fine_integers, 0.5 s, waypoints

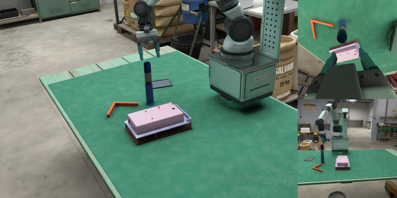R 381 -211 274, 4 22 -97, -97 22 1, 72. Camera 1069 1182 854, -38 -80 -46, -88 46 -8
38063,-21085,27406,-18440,23184,2199,7155

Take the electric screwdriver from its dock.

38376,-24362,20545,-20165,23987,-37,7155
